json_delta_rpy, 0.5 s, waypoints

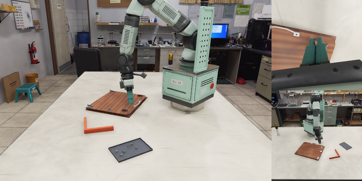R 159 305 65, -21 1 -98, -74 65 16, 6. Camera -596 1012 487, 67 -66 -33, -70 -72 1

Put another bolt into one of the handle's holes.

{"arm": {"position": {"x": 27.6, "y": -32.7, "z": -7.0}, "rotation": {"roll": -13.2, "pitch": 0.3, "yaw": -6.9}, "grip": 0.05}}
